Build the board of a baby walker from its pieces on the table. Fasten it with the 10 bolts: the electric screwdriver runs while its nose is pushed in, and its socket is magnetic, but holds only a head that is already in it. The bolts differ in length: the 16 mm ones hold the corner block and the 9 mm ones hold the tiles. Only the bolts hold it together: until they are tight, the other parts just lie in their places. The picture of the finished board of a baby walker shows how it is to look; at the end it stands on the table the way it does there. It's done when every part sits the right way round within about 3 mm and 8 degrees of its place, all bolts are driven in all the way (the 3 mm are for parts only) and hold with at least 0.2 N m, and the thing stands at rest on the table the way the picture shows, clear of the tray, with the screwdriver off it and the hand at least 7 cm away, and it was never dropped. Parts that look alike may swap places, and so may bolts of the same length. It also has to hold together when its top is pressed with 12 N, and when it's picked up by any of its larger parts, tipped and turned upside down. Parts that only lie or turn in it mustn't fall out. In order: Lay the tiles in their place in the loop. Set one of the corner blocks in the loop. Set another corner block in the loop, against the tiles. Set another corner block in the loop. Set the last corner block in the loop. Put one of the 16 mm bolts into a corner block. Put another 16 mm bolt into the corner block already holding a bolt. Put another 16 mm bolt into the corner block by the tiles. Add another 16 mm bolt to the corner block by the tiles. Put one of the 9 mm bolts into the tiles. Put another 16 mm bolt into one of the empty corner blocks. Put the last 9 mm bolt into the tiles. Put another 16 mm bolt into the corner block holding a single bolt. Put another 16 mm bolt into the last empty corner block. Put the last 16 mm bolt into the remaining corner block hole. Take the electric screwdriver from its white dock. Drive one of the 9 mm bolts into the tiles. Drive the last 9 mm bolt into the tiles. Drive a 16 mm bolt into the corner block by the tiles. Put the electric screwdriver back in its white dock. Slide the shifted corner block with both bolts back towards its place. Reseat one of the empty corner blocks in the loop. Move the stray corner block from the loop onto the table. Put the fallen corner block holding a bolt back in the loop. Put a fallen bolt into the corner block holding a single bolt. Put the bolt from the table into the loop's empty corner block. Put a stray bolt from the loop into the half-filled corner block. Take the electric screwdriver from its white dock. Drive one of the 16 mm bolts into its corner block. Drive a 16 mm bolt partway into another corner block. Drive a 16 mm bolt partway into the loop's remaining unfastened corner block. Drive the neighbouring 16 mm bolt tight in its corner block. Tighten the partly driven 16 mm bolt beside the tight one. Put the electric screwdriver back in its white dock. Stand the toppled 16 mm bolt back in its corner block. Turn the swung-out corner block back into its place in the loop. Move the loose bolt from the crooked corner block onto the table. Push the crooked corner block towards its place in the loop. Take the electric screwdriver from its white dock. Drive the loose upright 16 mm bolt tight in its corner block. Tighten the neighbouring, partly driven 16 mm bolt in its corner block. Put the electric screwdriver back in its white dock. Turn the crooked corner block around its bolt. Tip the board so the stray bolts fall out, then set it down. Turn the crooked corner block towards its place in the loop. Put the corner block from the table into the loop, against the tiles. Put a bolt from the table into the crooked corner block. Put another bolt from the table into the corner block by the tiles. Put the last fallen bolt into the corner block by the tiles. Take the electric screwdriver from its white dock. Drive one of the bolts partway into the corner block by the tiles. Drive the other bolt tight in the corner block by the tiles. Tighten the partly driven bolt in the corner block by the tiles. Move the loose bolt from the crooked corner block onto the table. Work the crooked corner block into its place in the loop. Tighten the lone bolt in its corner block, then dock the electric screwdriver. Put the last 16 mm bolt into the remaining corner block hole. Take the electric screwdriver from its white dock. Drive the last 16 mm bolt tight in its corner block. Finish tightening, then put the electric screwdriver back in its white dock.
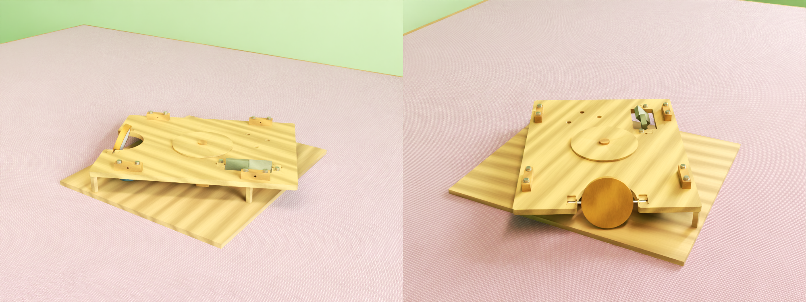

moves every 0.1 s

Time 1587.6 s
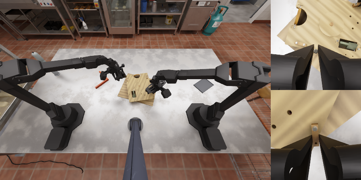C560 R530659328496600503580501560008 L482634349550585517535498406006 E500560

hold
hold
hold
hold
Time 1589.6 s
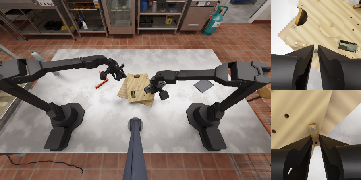C560 R529659326497600503588502547009 L482634349550585517535498406006 E500560

R493494504500516503500
R493494504500516503500
R492494503500517503500
R492493503500517503500
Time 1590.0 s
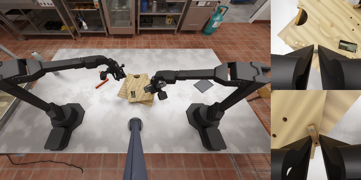C560 R529659326497600502593502538011 L482634349550585517535498406006 E500560

R492493503500517503500
R492493503500516503500
R493493504501515503500
R494493505501513503500
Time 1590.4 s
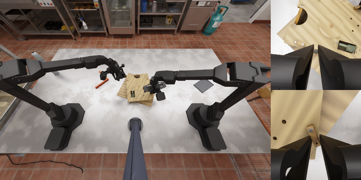C560 R528659326497600502596502529012 L482634349550585517535498406006 E500560

R495493505501511503515
R495493506501509503507
hold
hold
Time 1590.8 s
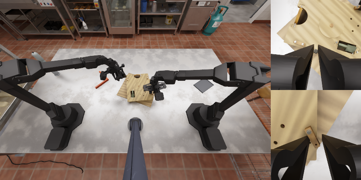C560 R528659326497600503598502520019 L482634349550585517535498406006 E500560

R494492504
R494485504501501504500
R493477505502501505500
R494472505
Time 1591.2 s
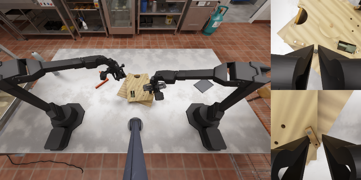C560 R528658326497600502598502520019 L482634349550585517535498406006 E500560

R494469504
hold
R495480503
hold
